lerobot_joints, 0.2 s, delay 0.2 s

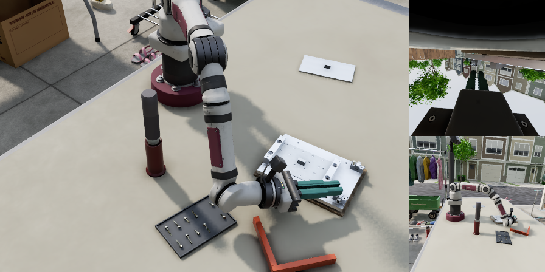R joints 37 80 67 57 99 5, 533 -103 57, 63 76 -13, -77 64 4, 6. Camera 716 -785 821, -45 57 -69, 77 63 1
{"j1.pos": 37.2, "j2.pos": 80.4, "j3.pos": 67.2, "j4.pos": 57.4, "j5.pos": 98.6, "j6.pos": 4.7, "grip.pos": 7}

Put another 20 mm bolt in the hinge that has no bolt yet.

{"j1.pos": 37.2, "j2.pos": 81.9, "j3.pos": 66.1, "j4.pos": 57.5, "j5.pos": 98.6, "j6.pos": 4.4, "grip.pos": 0}
